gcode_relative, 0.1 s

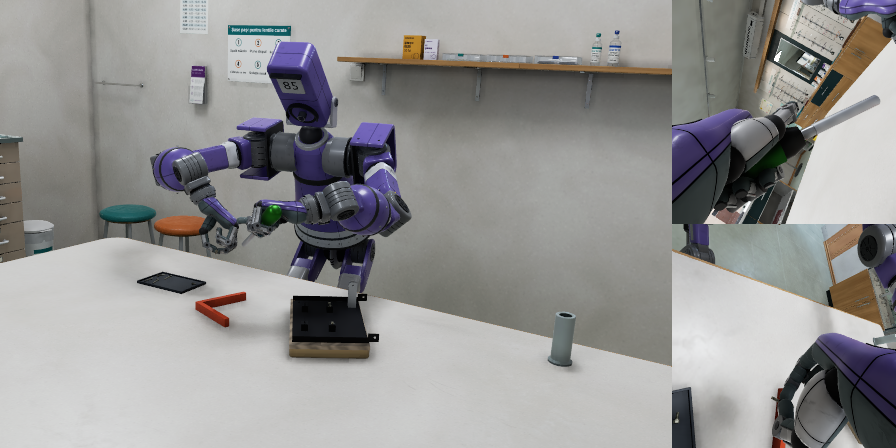R 592 -58 858, 41 1 -91, -48 85 -21, 0, tips 17 40 106, 19 53 108, 6 44 68, -10 41 60. L 759 112 947, 59 -36 -73, -18 81 -55, 0, tips 65 -95 79, 21 -30 72, 5 -28 60, -11 -25 55. Base. Camera 2004 725 1324, -92 -31 -23, -33 94 4

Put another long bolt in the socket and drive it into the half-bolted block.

T1 G91 G1 X2.1 Y6.8 Z-0.3 A-0.3 B-0.7 C1.4 S0.0
T2 G91 G1 X-4.6 Y-18.2 Z-10.8 A-1.5 B1.7 C-2.1 S0.0
